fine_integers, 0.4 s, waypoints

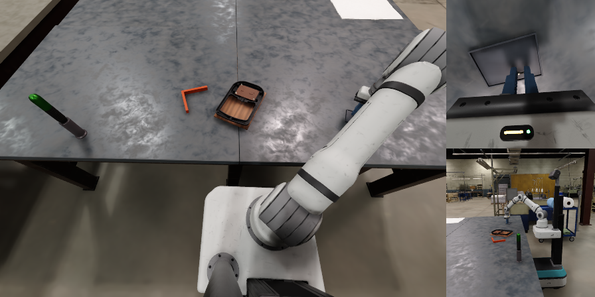R 545 -439 16, 0 0 -100, 49 87 0, 12. Base. Camera -11 153 658, 48 2 -88, 4 -100 0
54486,-43917,1555,-7888,-30393,-41,1204,0,0,0

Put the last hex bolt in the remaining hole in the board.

54466,-43471,2927,-7890,-30397,-40,917,14,0,1
